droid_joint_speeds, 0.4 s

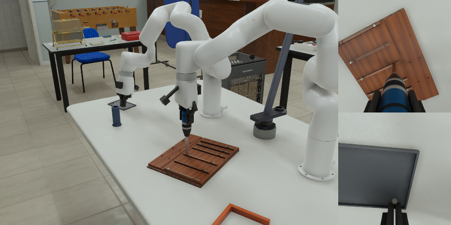R joints -6 26 -40 125 50 39 74, 434 -656 41, 23 9 -97, -40 92 -1, 2. L joints 29 5 14 117 -2 58 44, 417 -2 193, 0 0 -100, -1 -100 0, 37. Camera 1018 978 688, -44 -81 -39, -88 48 -3

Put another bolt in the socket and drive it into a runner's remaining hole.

[0.14, -0.36, -0.11, 0.02, -0.52, 0.25, -0.29, 1.00, 0.00, 0.00, 0.00, 0.00, 0.00, 0.00, 0.00, 0.69]
